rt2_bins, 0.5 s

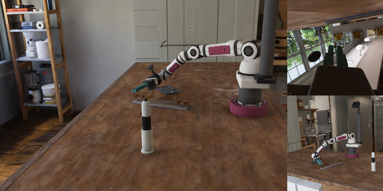R 568 -102 61, 54 83 -13, -79 56 26, 6. Camera 206 1356 516, 20 -93 -31, -98 -20 -4

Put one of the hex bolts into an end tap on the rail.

0 128 128 120 128 128 128 241
